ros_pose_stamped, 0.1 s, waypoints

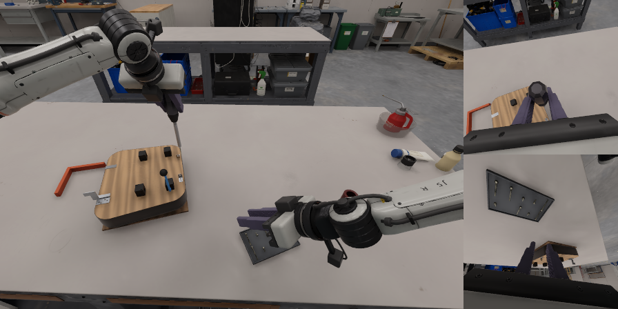R 447 -30 110, 43 61 -67, -69 70 19, 30. L 679 186 296, 60 1 -80, 1 -100 0, 31. Base. Camera 155 2 577, 75 2 -66, 3 -100 0
right_pose: {position: {x: 0.4470, y: -0.0295, z: 0.1097}, orientation: {x: -0.313, y: 0.858, z: 0.234, w: 0.333}}
right_gripper: {position: 0.0295}
left_pose: {position: {x: 0.6785, y: 0.1865, z: 0.2964}, orientation: {x: -0.948, y: -0.003, z: -0.317, w: 0.003}}
left_gripper: {position: 0.0310}
base: {forward: 0.0000, left: 0.0000, turn_left: 0.000}

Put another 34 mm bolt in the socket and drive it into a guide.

right_pose: {position: {x: 0.4390, y: -0.0337, z: 0.1010}, orientation: {x: -0.301, y: 0.893, z: 0.199, w: 0.268}}
left_pose: {position: {x: 0.7075, y: 0.2205, z: 0.2974}, orientation: {x: -0.947, y: -0.008, z: -0.322, w: 0.004}}
left_gripper: {position: 0.0211}
